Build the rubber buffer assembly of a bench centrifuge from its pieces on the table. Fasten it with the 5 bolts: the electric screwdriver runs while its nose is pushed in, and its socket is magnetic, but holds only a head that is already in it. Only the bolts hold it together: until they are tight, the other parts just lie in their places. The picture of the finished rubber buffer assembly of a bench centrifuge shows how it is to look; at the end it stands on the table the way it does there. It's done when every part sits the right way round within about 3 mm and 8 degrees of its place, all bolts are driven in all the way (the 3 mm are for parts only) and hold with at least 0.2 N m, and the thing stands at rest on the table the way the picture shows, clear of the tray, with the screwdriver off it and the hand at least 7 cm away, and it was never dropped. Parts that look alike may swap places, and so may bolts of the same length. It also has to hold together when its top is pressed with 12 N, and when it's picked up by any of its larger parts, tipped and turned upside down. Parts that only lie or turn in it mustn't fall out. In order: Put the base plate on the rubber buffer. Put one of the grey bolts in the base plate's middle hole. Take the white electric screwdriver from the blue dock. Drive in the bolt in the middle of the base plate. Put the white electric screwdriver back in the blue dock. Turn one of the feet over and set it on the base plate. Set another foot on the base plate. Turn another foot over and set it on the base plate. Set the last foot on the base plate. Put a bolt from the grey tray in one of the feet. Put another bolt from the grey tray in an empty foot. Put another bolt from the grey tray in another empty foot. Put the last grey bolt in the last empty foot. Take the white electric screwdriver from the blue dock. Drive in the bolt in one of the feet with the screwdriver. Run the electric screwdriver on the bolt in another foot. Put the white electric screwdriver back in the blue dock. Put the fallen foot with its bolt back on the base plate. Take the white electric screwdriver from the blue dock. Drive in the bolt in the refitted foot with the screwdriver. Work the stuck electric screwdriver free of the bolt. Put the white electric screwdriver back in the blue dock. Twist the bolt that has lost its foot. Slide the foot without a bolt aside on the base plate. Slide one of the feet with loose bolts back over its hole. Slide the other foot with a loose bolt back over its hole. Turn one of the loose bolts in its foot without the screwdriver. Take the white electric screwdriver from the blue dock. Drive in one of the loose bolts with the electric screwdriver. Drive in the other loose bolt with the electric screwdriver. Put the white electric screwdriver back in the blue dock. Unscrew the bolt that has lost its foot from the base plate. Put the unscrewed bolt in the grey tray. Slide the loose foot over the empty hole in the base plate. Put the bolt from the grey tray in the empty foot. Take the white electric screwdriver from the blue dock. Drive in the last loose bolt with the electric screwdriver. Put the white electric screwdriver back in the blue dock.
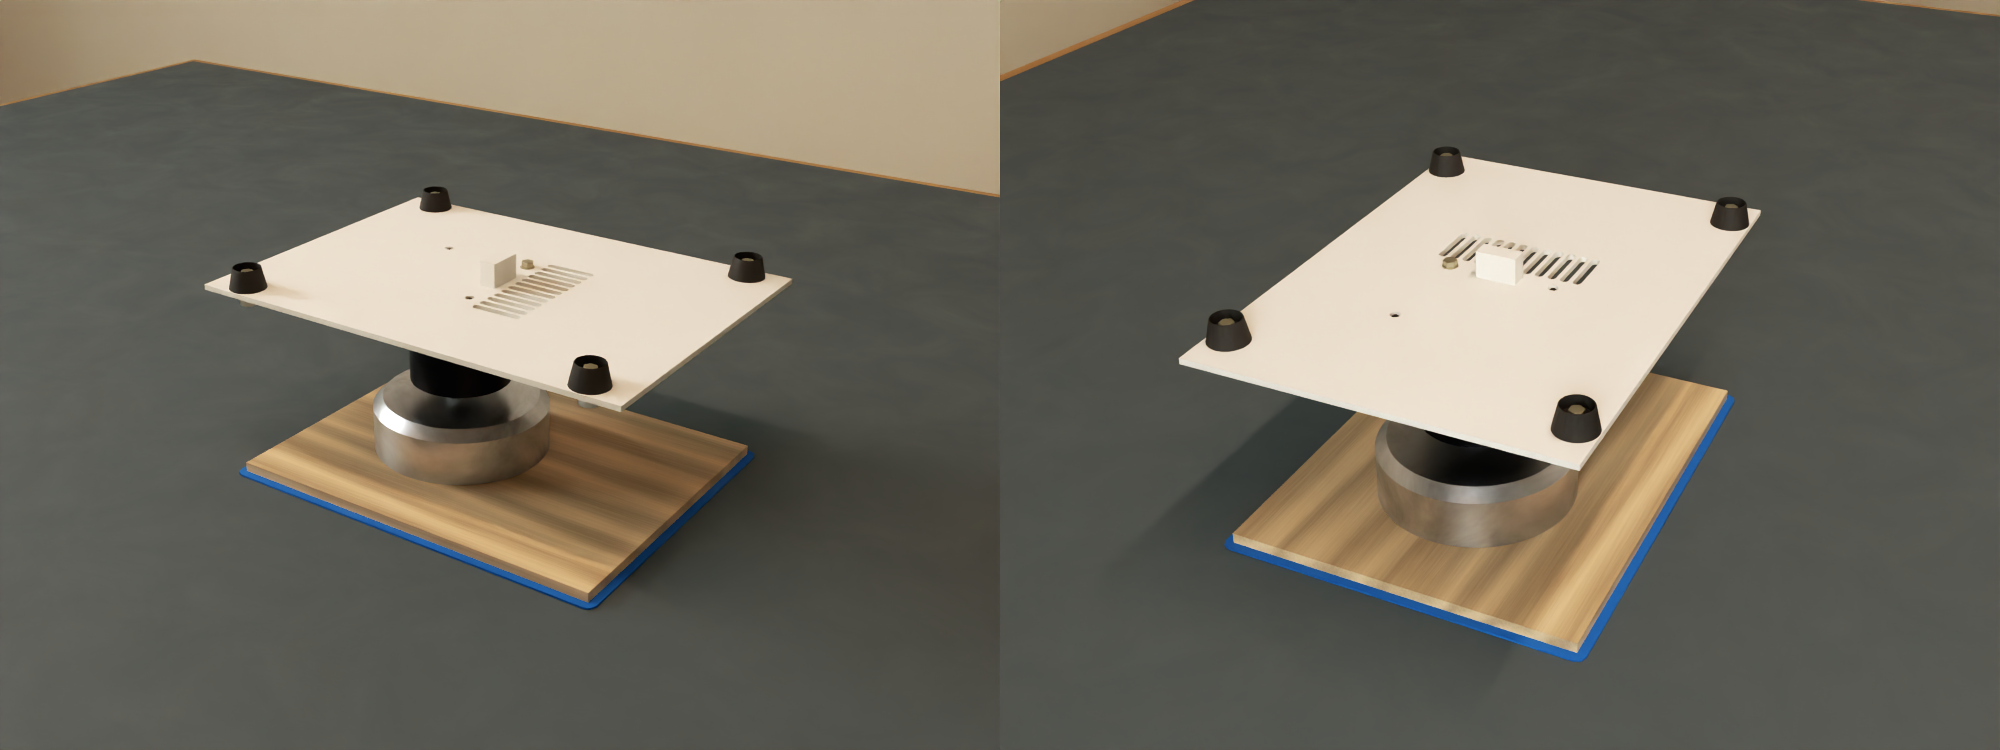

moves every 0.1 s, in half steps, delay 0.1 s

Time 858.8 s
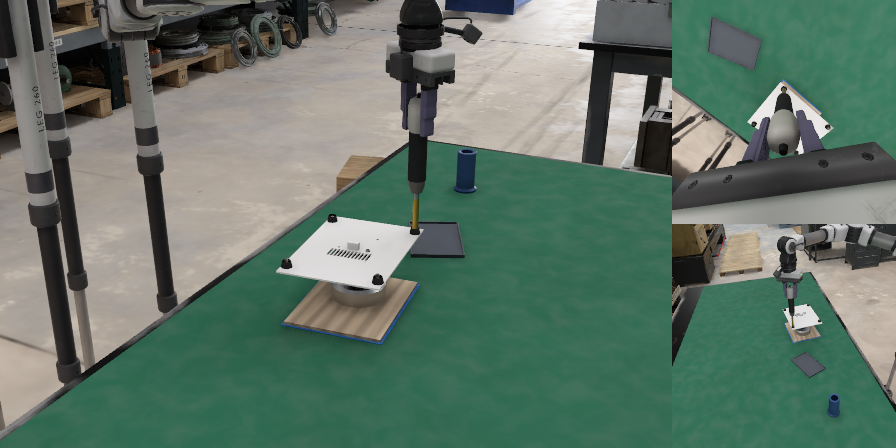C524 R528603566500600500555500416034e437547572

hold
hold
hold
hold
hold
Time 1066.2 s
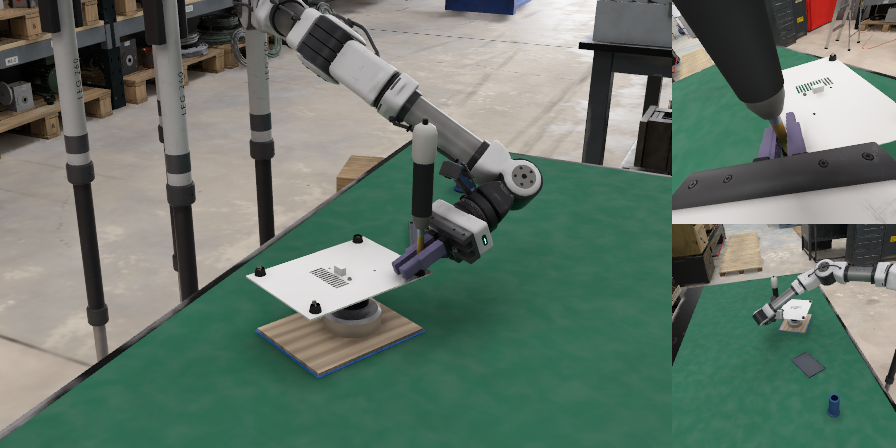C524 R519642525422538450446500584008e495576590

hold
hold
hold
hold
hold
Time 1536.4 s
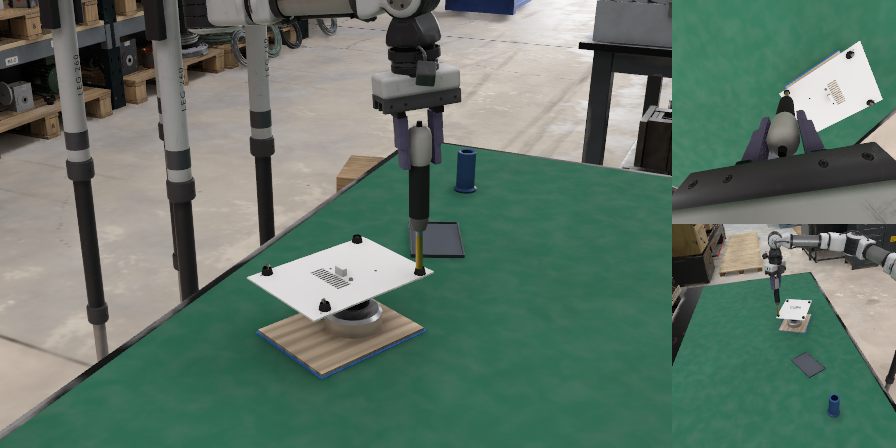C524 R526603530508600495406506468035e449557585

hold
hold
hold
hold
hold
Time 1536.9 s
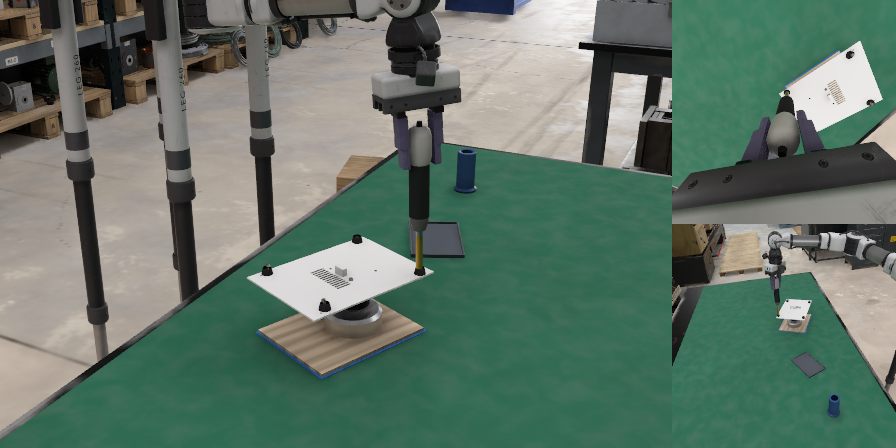C524 R526603530508600495406506468035e449557585

hold
hold
hold
hold
hold
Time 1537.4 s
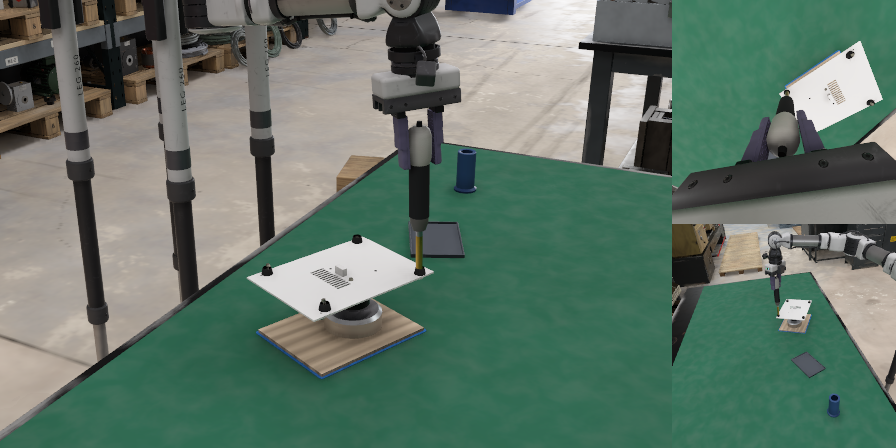C524 R526603530508600495406506468035e449557585

hold
hold
hold
hold
hold
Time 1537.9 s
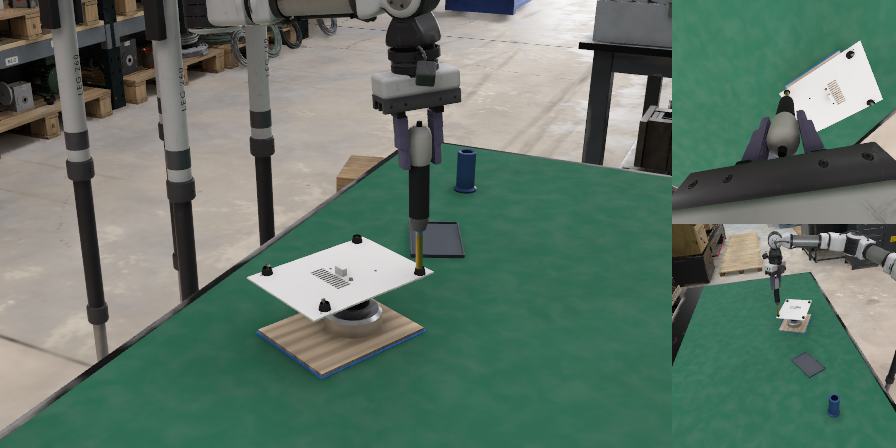C524 R526603530508600495406506468035e449557585

hold
hold
hold
hold
hold
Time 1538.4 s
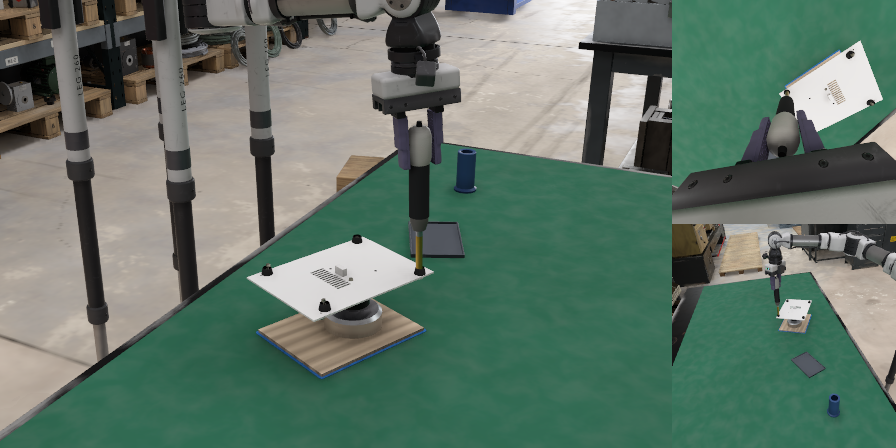C524 R526603530508600495406506468035e449557585

hold
hold
hold
hold
R475548496506504499500
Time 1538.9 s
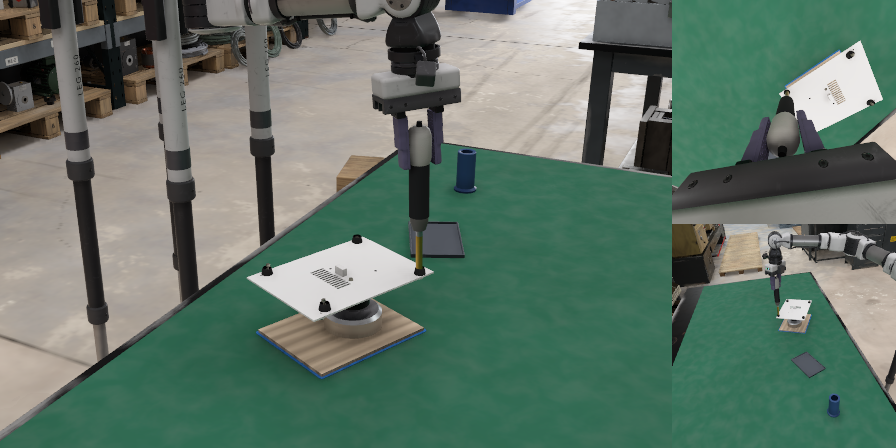C524 R526603530508600495406506468035e449557585

R477548500503504500500
R479546502502502501500
R480544503500502500500
R482544504499502502500
R482544507
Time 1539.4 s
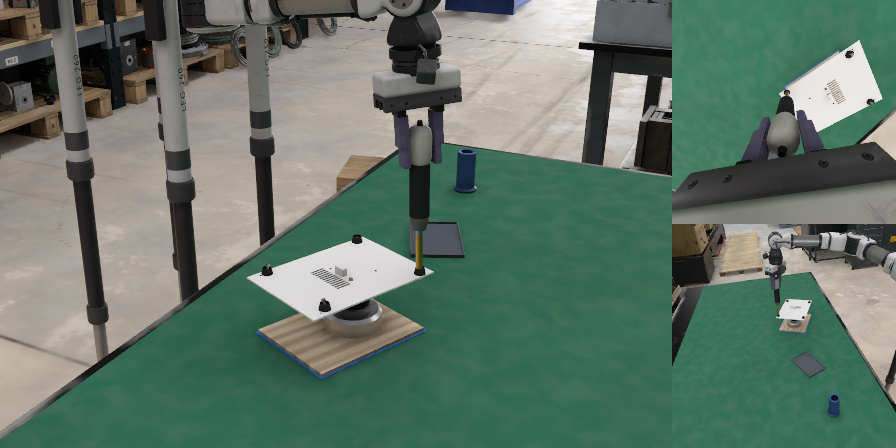C524 R526603531507599493405505469035e448557585

R484542505500502500500
hold
hold
hold
hold
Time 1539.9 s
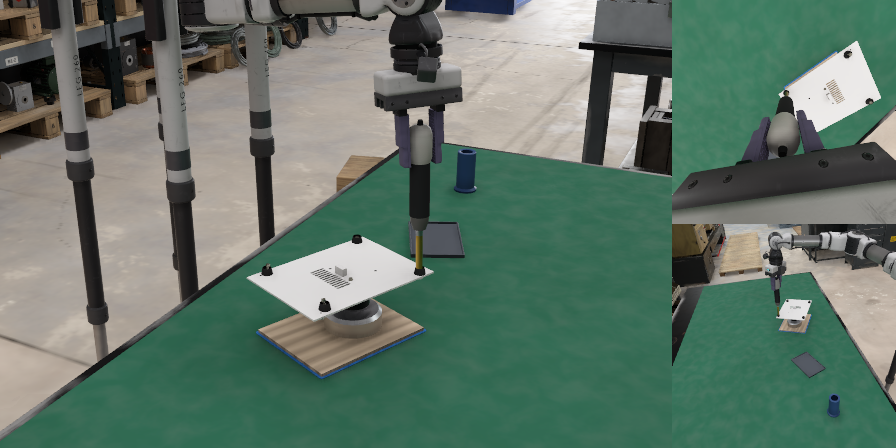C524 R526603531506599492405503469035e448556586

hold
hold
hold
hold
hold
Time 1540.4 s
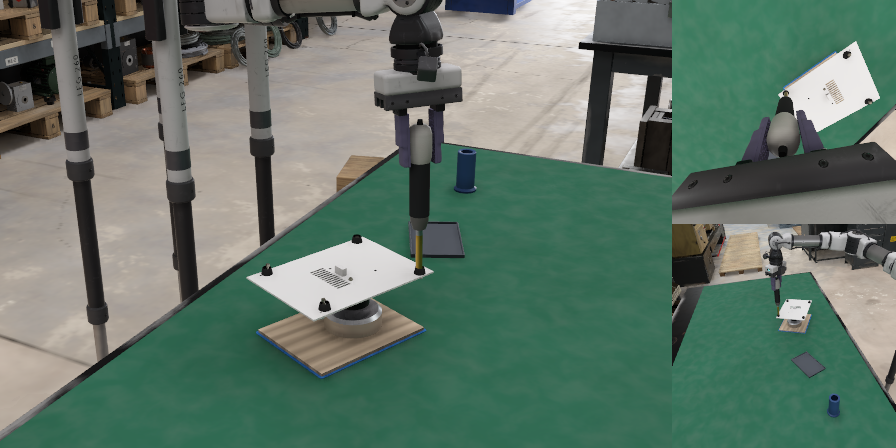C524 R526603531506599491405503469034e448556586

hold
hold
R483544500505500496500
R482546497508500496500
R480546493511500496500
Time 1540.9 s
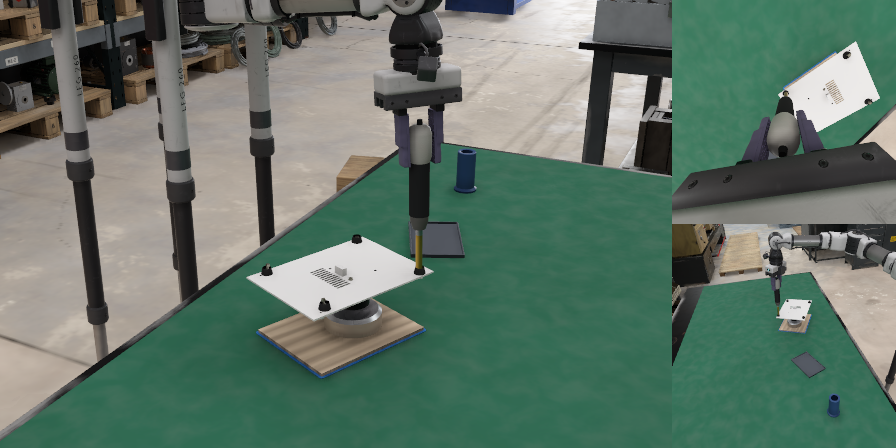C524 R526603531506599492405503469034e448556586

R479546492512500494500
R477546490512502494500
R477548490512502494500
hold
R479548492511502496500
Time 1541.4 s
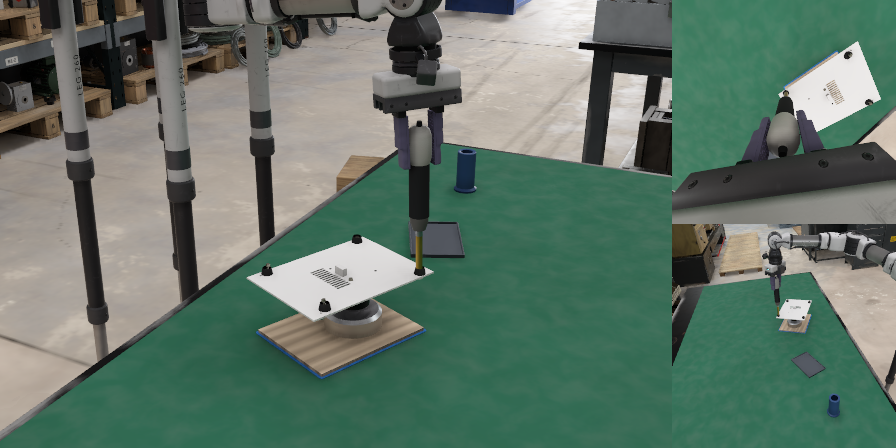C524 R526604530507600494405505468035e449557585

hold
hold
hold
hold
hold
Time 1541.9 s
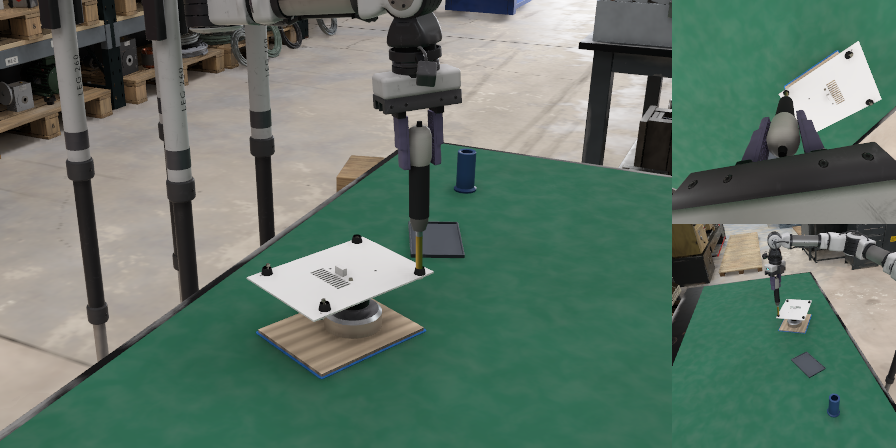C524 R526604530507600495405505468035e449557585

hold
hold
R478548493
R480548497507502498500
R480548500504502498500
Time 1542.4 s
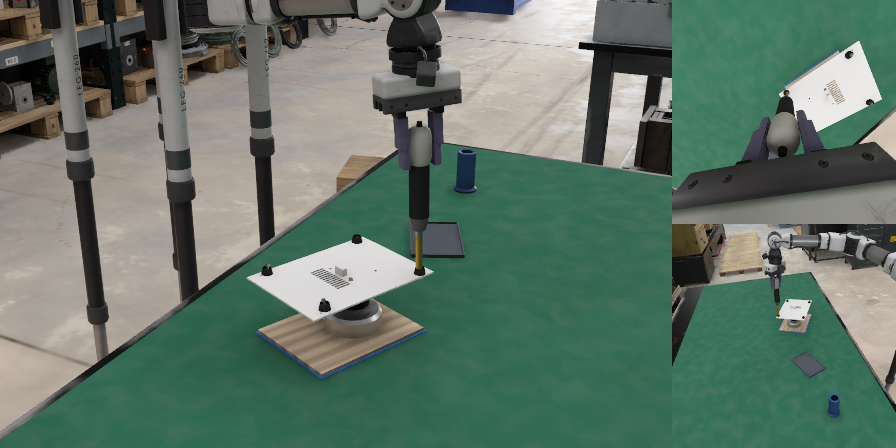C524 R526604530507600495405505468035e449557585

R482546504501502498500
R482546504501502498500
R484548505500502500500
R485548506
R485548504501502498500
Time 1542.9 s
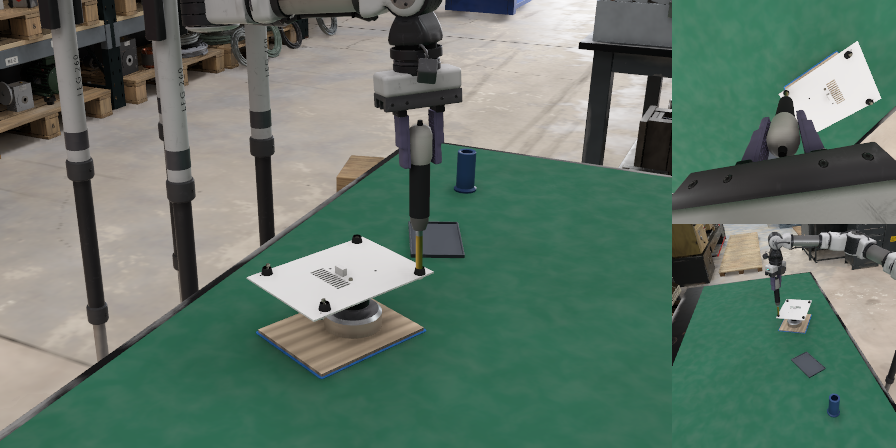C524 R526604531506599492405503469035e448556585

hold
hold
hold
hold
hold
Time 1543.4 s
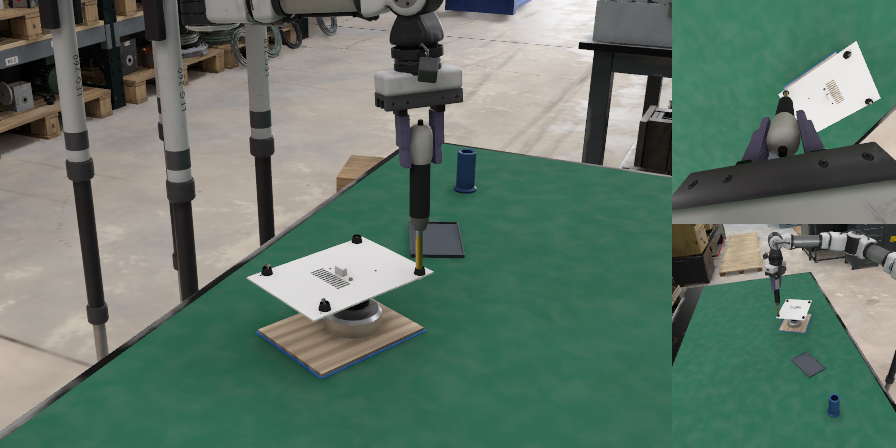C524 R526604531506599491405503469034e448556586

hold
hold
hold
hold
R483548500506500495500
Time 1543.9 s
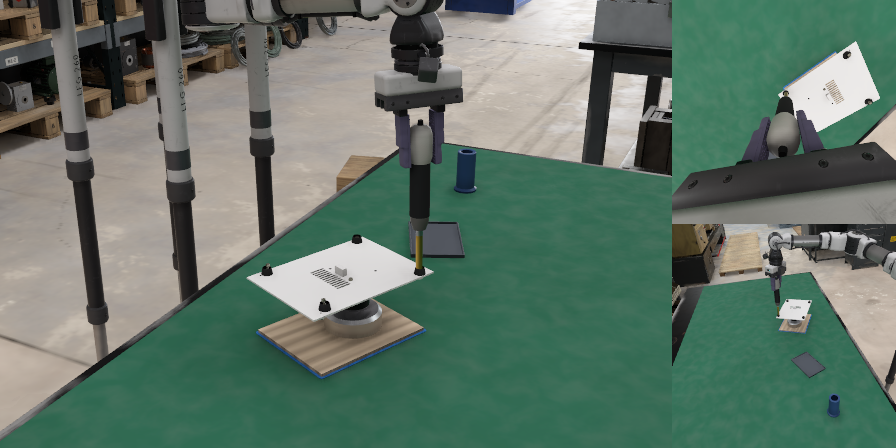C524 R526604531506599491405503469034e448556586

R481548496509500494500
R478550493
R477552490510502493500
R476552489513502492500
R474552491
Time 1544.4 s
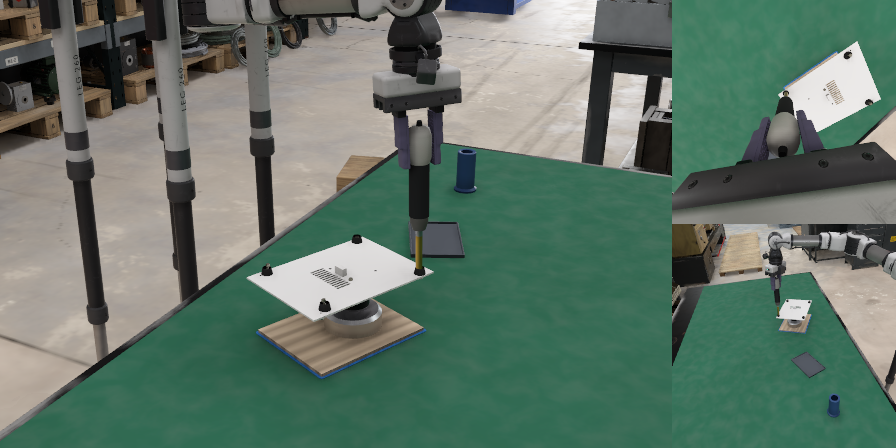C524 R526604530507600494405505468035e449557585

hold
hold
hold
hold
hold
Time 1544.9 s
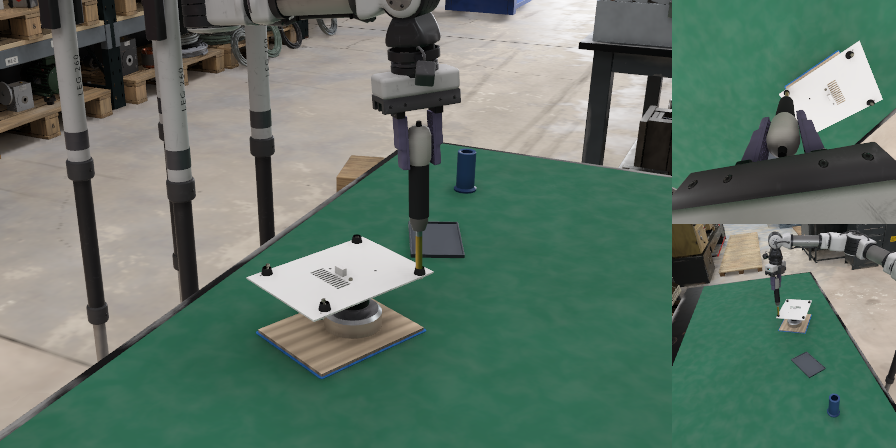C524 R525604530508600495405506468035e448557585

R473552492510502497500
hold
hold
hold
hold
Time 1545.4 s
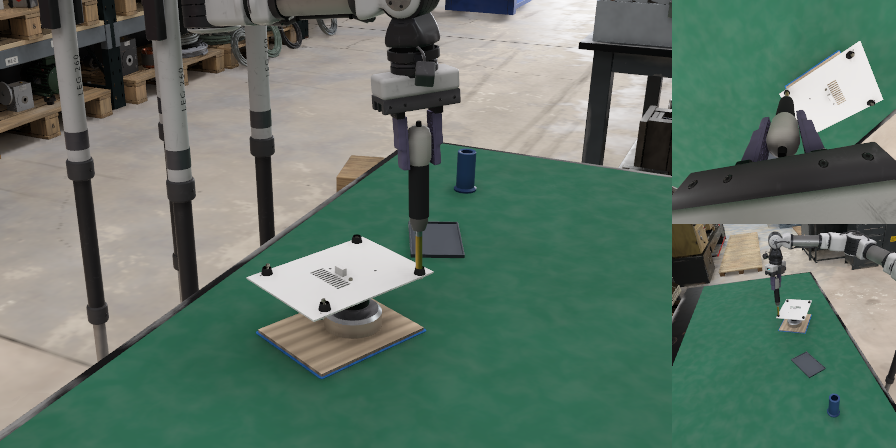C524 R525604530508600495406506468035e448557585

R476552495507504498500
R477550498504504498500
R480550500503502500500
R482550501502502501500
R482550504500502500500
